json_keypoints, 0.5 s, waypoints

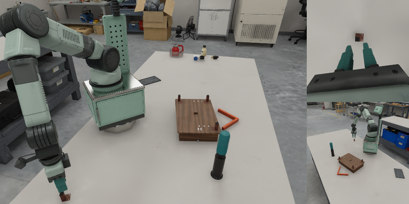R 353 -321 85, 0 0 -100, -100 0 0, 28. Camera 920 -245 697, -76 39 -52, 46 89 -2
{"arm": {"points": [353.1, -320.7, 204.8, 376.7, -320.9, 84.7, 328.9, -320.7, 84.8]}}

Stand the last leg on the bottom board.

{"arm": {"points": [352.3, -332.8, 151.9, 375.3, -338.4, 31.9, 328.7, -327.3, 32.0]}}
